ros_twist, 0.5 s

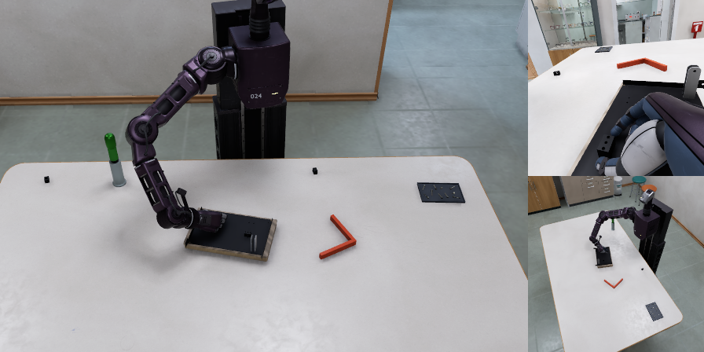R 346 -214 43, -63 35 -70, 46 89 3, 17, tips 13 19 104, 13 60 105, 5 37 60, -8 34 53, -18 34 47. Base. Camera 1599 -385 1328, -73 19 -66, 24 97 1

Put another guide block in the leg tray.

twist: {linear: {x: 0.000, y: 0.000, z: 0.049}, angular: {x: 0.00, y: 0.00, z: 0.00}}
gripper: {position: 0.019}
thumb: {thumb_x: 0.000, thumb_y: 0.000, thumb_z: 0.000}
index: {index_x: 0.000, index_y: 0.000, index_z: 0.000}
middle: {middle_x: 0.000, middle_y: -0.001, middle_z: 0.003}
ring: {ring_x: 0.000, ring_y: 0.000, ring_z: 0.002}
little: {little_x: 0.000, little_y: -0.002, little_z: 0.003}
cmd_vel: {linear: {x: 0.000, y: 0.000}, angular: {z: 0.000}}
